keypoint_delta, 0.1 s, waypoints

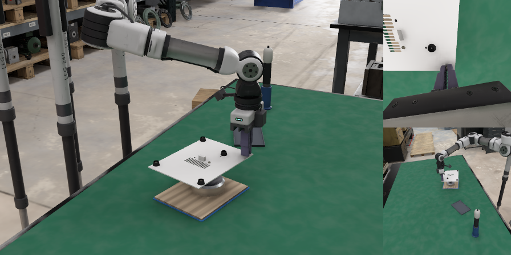R 135 557 1120, 1 100 0, 45 0 89, 4. Base. Camera 670, 0 40 92, 100 1 0

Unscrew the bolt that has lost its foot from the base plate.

R501500498492500487506500514 B500500500
